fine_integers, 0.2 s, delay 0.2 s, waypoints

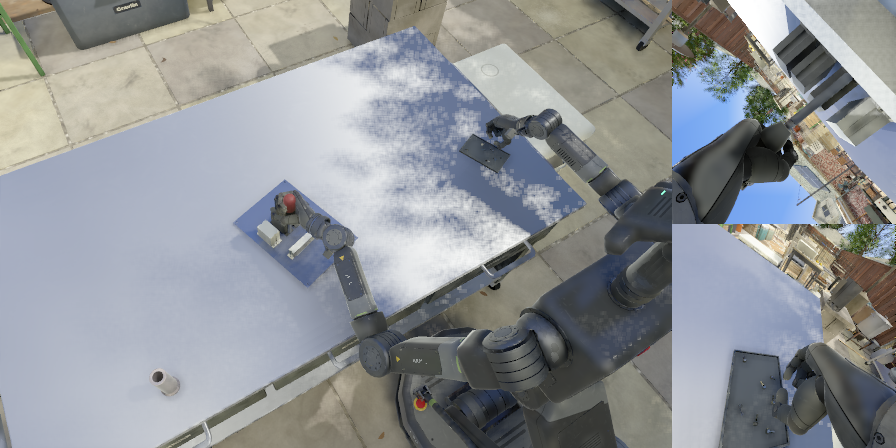R 621 -361 42, 5 8 -99, 99 -9 5, 5, tips 18 32 107, 18 62 108, 6 43 74, -10 40 66, -21 39 60. L 677 438 151, 50 86 -4, -86 50 9, 0, tips 35 -62 103, 20 -36 71, 5 -35 71, -9 -29 66, -21 -29 65. Base. Camera 28 654 1244, 41 -28 -87, -50 -86 4
62086,-36123,4181,-22947,-21025,-1525,519,1754,3229,10652,1793,6163,10828,627,4333,7399,-972,3990,6594,-2090,3896,5979,67697,43795,15130,-7729,14968,8711,0,3522,-6237,10337,1976,-3575,7101,526,-3461,7073,-876,-2949,6582,-2129,-2883,6469,0,0,0

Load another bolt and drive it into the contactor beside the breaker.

62172,-36110,4223,-22949,-21027,-1511,517,1759,3235,10652,1788,6162,10822,624,4324,7398,-981,4022,6514,-2112,3939,5951,67675,43803,14635,-7652,14910,8802,0,3487,-6438,10200,2064,-4329,5687,547,-4510,5660,-990,-4145,5527,-2199,-4058,4808,10,-35,-1
